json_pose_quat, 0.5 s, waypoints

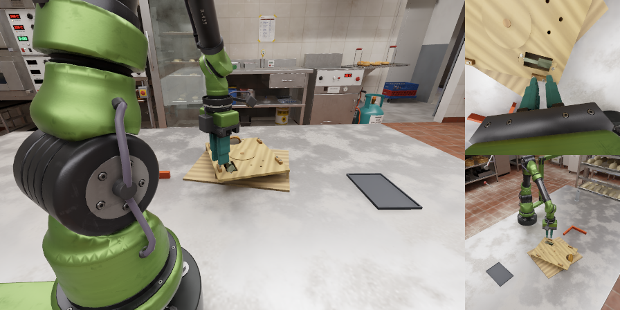R 322 -104 75, 0 0 -100, -80 -60 0, 18. Camera -174 -122 314, 90 -2 -43, -3 -100 -1
{"arm": {"position": [0.322, -0.104, 0.075], "rotation": [0.000, 0.895, -0.445, 0.000], "gripper": 0.018}}

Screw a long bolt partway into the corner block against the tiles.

{"arm": {"position": [0.322, -0.105, 0.074], "rotation": [0.001, 0.895, -0.446, 0.000], "gripper": 0.015}}
